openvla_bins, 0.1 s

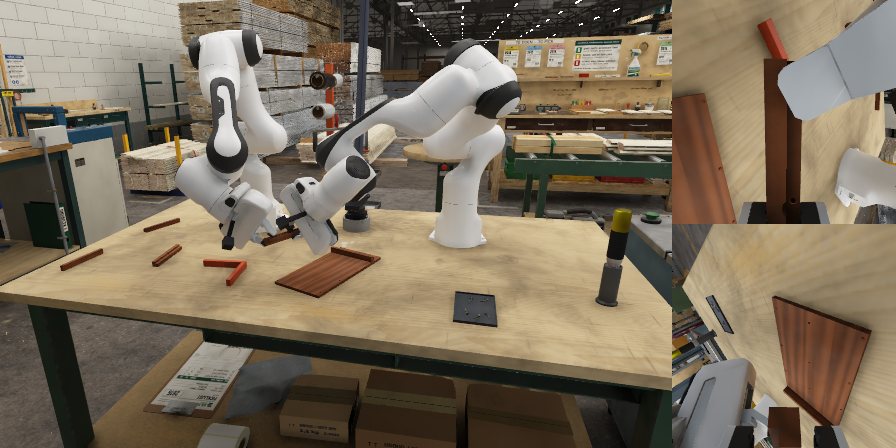R -180 34 1194, 78 62 8, -49 53 69, 36. L -116 21 1235, -60 55 57, -51 -82 25, 18. Camera 538, -2 -95 -31

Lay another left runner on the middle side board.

122 123 127 128 128 128 116 128 128 128 128 128 128 0
